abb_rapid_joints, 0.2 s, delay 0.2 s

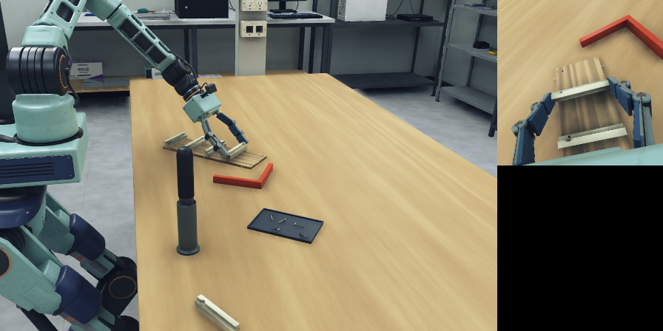R joints -82 60 -46 109 -14 26 107, 501 200 795, 53 -46 -71, -67 -75 -1, 100. Torso joints 304. Base. Camera 230 -1149 1330, 21 89 -40, 97 -22 2
MoveAbsJ [-82.0,60.2,-46.4,108.6,-13.8,25.7,107.5], vmax, fine, tool0;
g_MoveTo 99.7;
Set_torso [304.4];
Set_base [0.0,0.0,0.0];

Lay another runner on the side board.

MoveAbsJ [-81.8,61.1,-46.1,108.4,-13.5,25.3,107.8], vmax, fine, tool0;
g_MoveTo 91.7;
Set_base [0.0,0.2,0.0];
